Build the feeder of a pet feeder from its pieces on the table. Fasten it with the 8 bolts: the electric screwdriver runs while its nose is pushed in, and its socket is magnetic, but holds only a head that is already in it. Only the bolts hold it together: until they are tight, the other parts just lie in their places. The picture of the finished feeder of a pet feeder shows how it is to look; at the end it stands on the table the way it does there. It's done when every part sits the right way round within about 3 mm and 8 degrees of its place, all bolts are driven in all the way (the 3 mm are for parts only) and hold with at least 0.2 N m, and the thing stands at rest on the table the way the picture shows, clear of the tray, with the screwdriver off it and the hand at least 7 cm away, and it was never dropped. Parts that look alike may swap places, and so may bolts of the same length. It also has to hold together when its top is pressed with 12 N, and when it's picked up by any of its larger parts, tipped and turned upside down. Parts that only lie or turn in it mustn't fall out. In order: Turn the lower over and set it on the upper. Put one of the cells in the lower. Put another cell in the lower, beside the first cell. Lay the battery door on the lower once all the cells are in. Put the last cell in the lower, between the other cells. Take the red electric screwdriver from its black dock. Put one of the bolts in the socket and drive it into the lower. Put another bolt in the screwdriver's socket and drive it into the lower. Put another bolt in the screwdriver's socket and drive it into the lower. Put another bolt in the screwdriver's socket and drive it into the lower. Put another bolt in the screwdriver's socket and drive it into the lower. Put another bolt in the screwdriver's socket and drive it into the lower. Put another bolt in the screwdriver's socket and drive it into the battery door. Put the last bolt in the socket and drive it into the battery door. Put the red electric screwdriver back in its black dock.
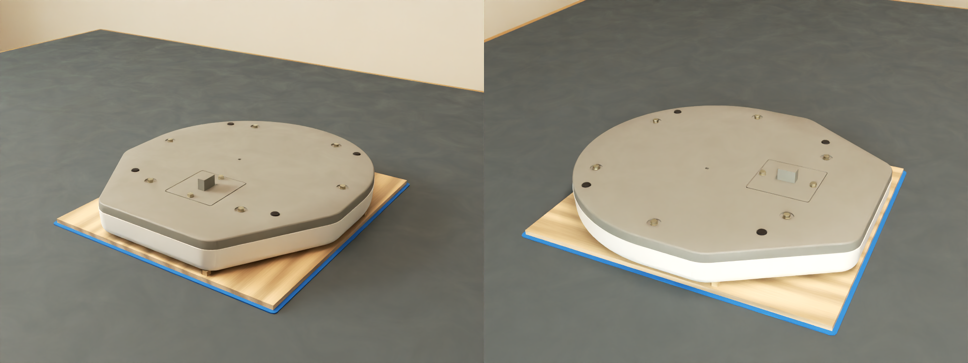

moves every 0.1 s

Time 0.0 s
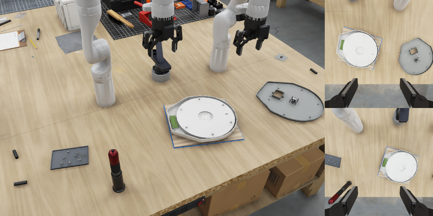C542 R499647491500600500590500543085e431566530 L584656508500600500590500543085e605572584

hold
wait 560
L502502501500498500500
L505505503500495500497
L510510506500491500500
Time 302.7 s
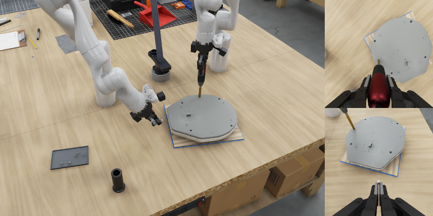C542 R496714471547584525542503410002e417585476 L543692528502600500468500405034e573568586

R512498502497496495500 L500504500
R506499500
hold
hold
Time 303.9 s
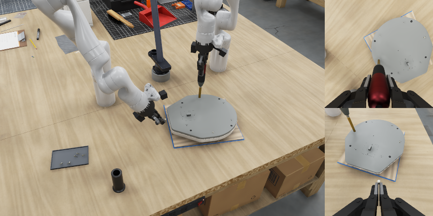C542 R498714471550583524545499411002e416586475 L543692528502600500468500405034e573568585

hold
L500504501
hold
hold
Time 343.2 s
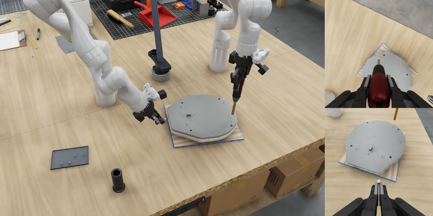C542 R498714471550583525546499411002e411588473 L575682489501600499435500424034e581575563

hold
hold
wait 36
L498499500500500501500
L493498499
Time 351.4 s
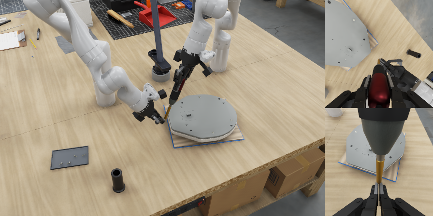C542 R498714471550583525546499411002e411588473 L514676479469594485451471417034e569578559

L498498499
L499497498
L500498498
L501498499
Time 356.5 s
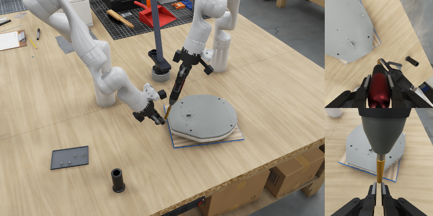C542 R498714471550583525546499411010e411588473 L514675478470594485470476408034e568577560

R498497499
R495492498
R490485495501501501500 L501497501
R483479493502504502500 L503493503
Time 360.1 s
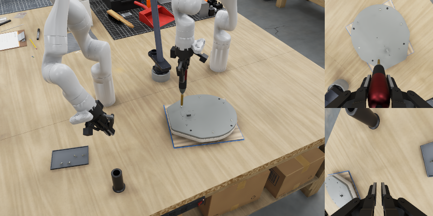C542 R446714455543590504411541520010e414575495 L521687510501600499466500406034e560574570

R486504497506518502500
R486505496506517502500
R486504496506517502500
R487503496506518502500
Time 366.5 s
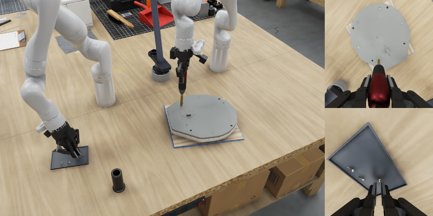C542 R411737446531594486541500591010e407587476 L520689510501600499466500406034e559574569

R499506502 L500501500
L500500500
hold
R501501500500500500495
R501501500500500500495
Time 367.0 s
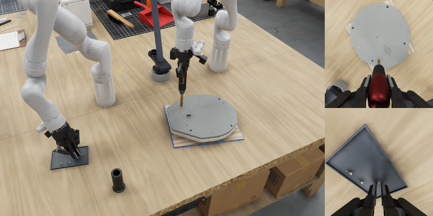C542 R411738447531594485542500591010e405588475 L520689510501600499466500406034e559574569

R501501500500500500495
R500501499500500500493
hold
hold
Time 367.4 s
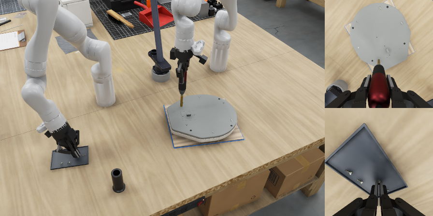C542 R411738447531594485542500591002e405588475 L520689510501600499466500406034e559574569

hold
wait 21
R500498500 L500500500
R500493500 L500501500
R502485500500498500500 L500502500
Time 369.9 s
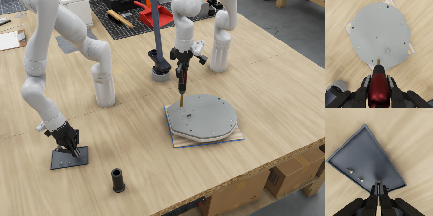C542 R411736447531594485542500591002e406587476 L520690510501600499466500406034e559575569

R505477501499493500500 L500503500
R509475502498489500500 L500503500
R512481503497485501500 L500503500
R514489504496482501500 L500504500
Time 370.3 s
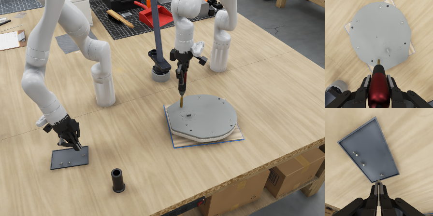C542 R415727448533594487525504597002e412581483 L520691510501600499466500406034e559575568

R515493505496481500500 L500505501
R515495505496481500500 L500505501
R514497504495481500500
R515498504495481500500 L501505500
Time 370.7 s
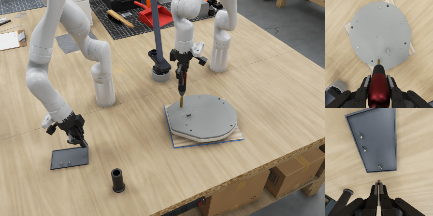C542 R421725450535593491497511599002e413580486 L520691510501600499466500406034e559575568

R515499504495482500500
R515498504495482500500
R514498504495481499500
R514497504495481499500 L500504501
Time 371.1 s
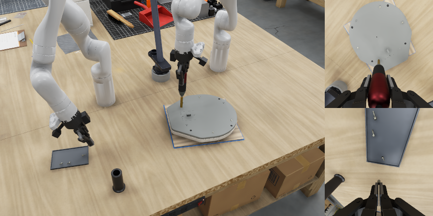C542 R428724451538592494470519594002e412579487 L520691510501600499466500406034e559575568

R515498504495482499500
R515498504494482499500
R514498505494482499500
R514498505494482499500
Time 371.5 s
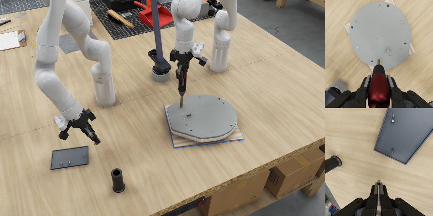C542 R434723453540592497447526581002e412579488 L520691510501600499466500406034e559575568

R515498505495482499500
R515498504495482499500 L500505501
R516498504494481498500 L500505500
R515498504494482498500
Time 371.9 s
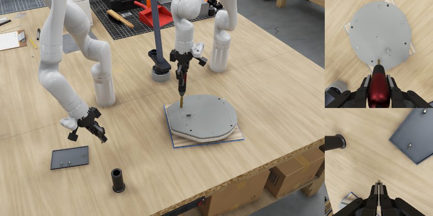C542 R440723455542591500428533561002e412579488 L520692510501600499466500406034e559575568

R515498505494482498500
R515498505494482498500
R515498505494482498500
R514498504494482497500 L500505501
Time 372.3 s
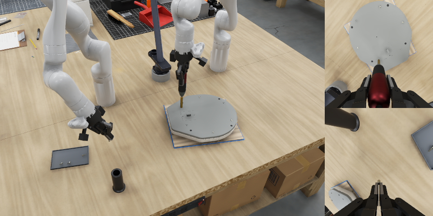C542 R447722457544590503416540536002e411579488 L520692510501600499466500406034e559575568

R514497504493482497500
R514497504493483497500
R515498504493483497500
R515498504493482497500
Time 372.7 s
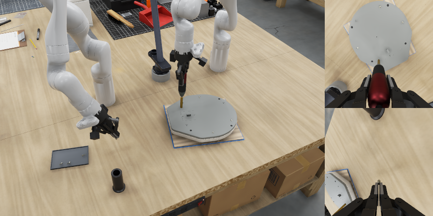C542 R453721458546588506412546509002e410579488 L520692510501600499466500406034e559575568

R515498504494482497500
R514497504493482497500
R514498504493483497500 L500505500
R515498505493483497500
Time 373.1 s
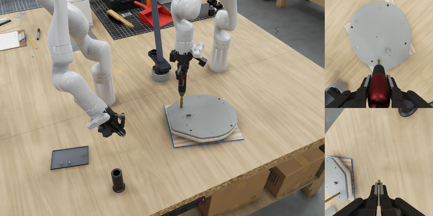C542 R459720460548587509415549482002e409580487 L520692510502600499466500406034e559575568

R515498505493482496500
R515498504493482496500 L500505501
R514498504493483496500e493504496
R515498505493483496500
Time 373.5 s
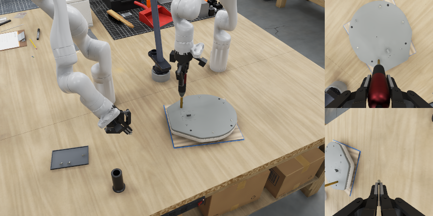C542 R465719462549586513426550455002e408581485 L520692510502600499466500406034e559575568

R514498504492483496500
R514499505492483496500
R515499504492483495500 L500505500
R515499504493483495500
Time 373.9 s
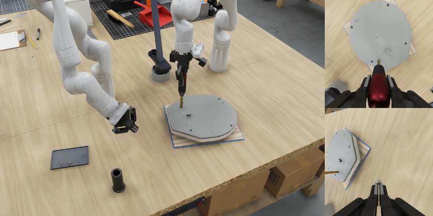C542 R472718464551584516443547433002e406583483 L520692510502600499466500406034e558575568

R514498503493484495500
R515497504492484495500 L500505501
R515497504492483495500
R515498505492483495500
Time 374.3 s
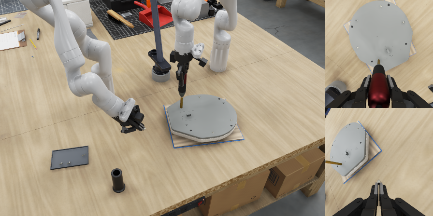C542 R478717465553583519465542416002e404585480 L520692510501600499467500406034e559575568

R515498505492483495500
R514497505492484494500
R514497504492484494500
R514498503491484494500
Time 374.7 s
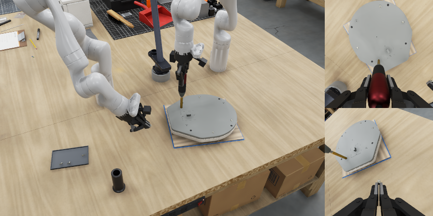C542 R484716467554581522490532406002e402588477 L520692510502600499466500406034e558575568

R514498503491483494500
R513498504492484494500
R514498504492484494500
R515498505492484494500 L500504501
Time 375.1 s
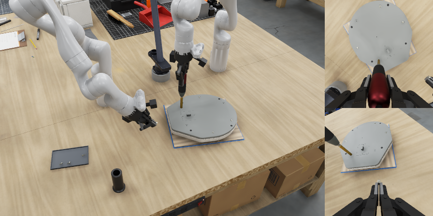C542 R490715469555579525515520403002e401591473 L520692510502600499466500406034e558575568

R515498505491484494500 L500501501
R515498505491485494500 L500497501
R515498504492486494500 L500493501
R512498503493487494500 L500487500
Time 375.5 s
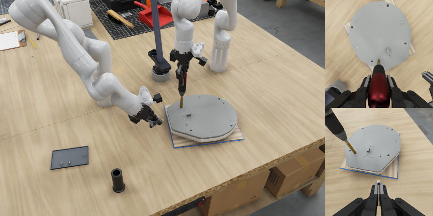C542 R496715471556578527537506407002e401594469 L520691510501600499466499406034e559575569

R508499502495491496500 L500478500
R505500501497495498500 L501477499
L501482500
R500500501 L500488500
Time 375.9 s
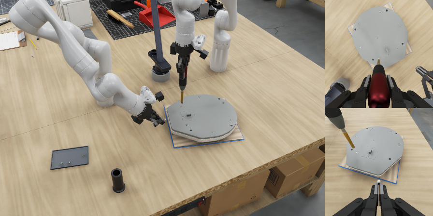C542 R498715471557577528544501410002e401596467 L521683510501600499466500406034e560573571

L500494500
hold
hold
hold
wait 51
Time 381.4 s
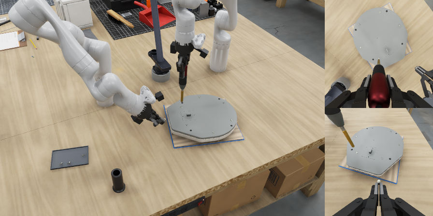C542 R498715471557578528543501410002e400596467 L521682510501600499466500406034e561573572

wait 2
L500498499500500501500
L499497495499500502500
L499494488498500503500
L498491481497501506500
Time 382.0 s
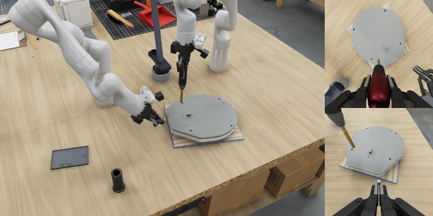C542 R498715471557578528543501410002e400596467 L520681508499600498466498406034e561573571

L497488473497501508500
L496484465495500511500
L495480459494501513500e515503488
L496479455494501513500
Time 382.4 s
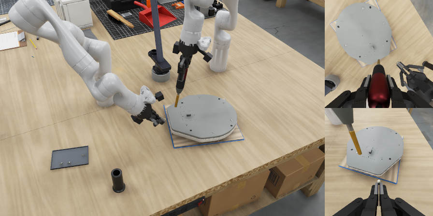C542 R498714471557578528543501410002e401596467 L518675494484598492465487407034e566574568

L495484457494501512500
L493494465495500510500
L492503476496500508500
L493508488
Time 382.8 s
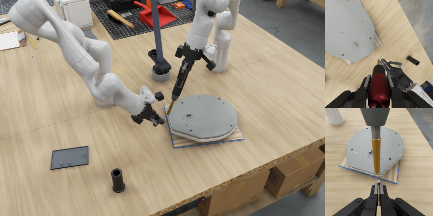C542 R498714471557578528543501410002e401596467 L516672479470594486467476409034e569577561

L496508496
hold
R500499500
hold
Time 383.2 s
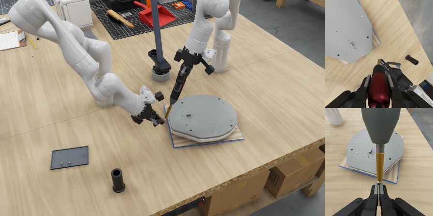C542 R498714471557577528543501410002e400596467 L515675478469594485468475409034e569577560

hold
hold
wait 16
L499501500
L498503500
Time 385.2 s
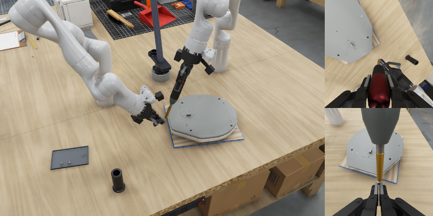C542 R498714471557578528543501410002e400596467 L514675478469594485468475409034e569577560

L498504501
L499502500
L499501501
L498501501
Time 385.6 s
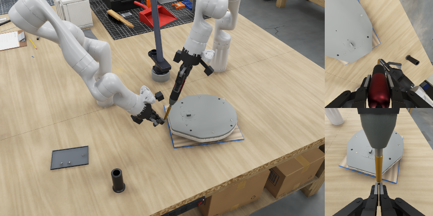C542 R497714471556578528543501410002e401596467 L514676479469594485468475409034e569577559

hold
L498500500
L499500499
L500500498
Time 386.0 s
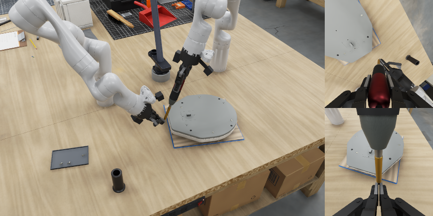C542 R497714471556578528543501410002e401596467 L514676478469594485468475409034e568577559

L501500499
L502501500
L502501501
hold
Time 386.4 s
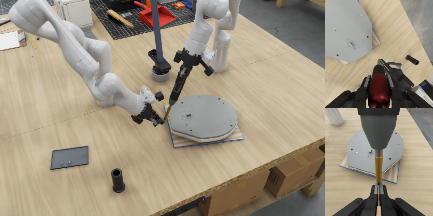C542 R498714471556578528543501410002e401596467 L514676478468594485468475409034e569577559

L500500502500500500500
hold
R500499499500500499500 L499500502
R500499499 L498500501
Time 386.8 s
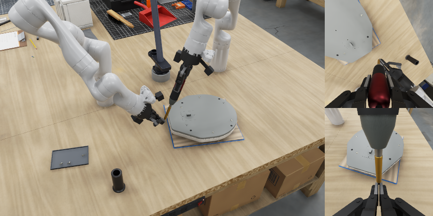C542 R498714471557577528544501410002e400596467 L514676479469594484468474409034e569577560

L498500500502496501500
L500500499504491502500
R500499500500500500500 L500500499505488502500
L499500500505487502500
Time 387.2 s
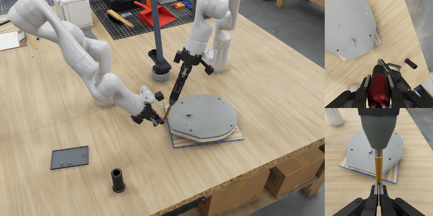C542 R498714471557577528544501410002e400596467 L514676479469594485481478404034e568577560

L498500500504490501500
hold
hold
hold
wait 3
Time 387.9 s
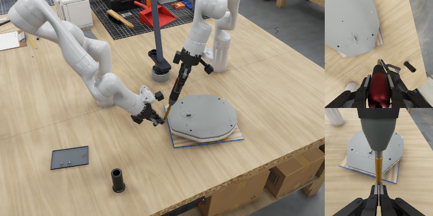C542 R498714471557577528544501410002e400596467 L514676479469594485487480403034e567577560

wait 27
R500501500500500500514
R500501500500500500504
hold
R500500500
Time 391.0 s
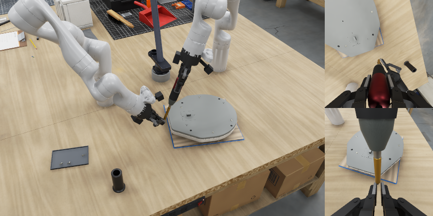C542 R498714471557577528544501410010e400596467 L513676479469594485487481403034e567577560

hold
hold
R499498499
R496494498
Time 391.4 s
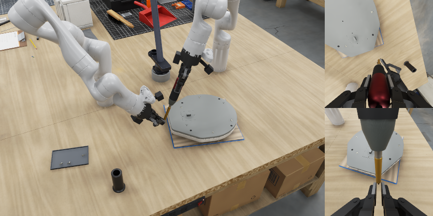C542 R497714471557577528544501410010e400596467 L514676479469594485487481403034e567577560

R491488495 L501497500
R482481492499500501500 L503493502
R472478488498500503500 L510490506500500499500
R463483484496499506500 L520492514501500497500
